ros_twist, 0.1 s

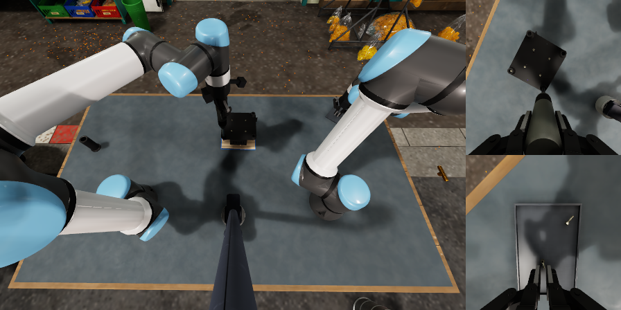R 549 -577 33, 0 0 -100, -65 -76 0, 8. L 339 48 300, 1 -1 -100, -88 -47 0, 36. Camera -99 1 842, 43 0 -90, 1 -100 0

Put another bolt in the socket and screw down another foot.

right_twist: {linear: {x: -0.001, y: 0.002, z: -0.007}, angular: {x: 0.00, y: 0.00, z: 0.00}}
right_gripper: {position: 0.009}
left_twist: {linear: {x: 0.000, y: 0.000, z: 0.000}, angular: {x: 0.00, y: 0.00, z: 0.00}}
left_gripper: {position: 0.027}
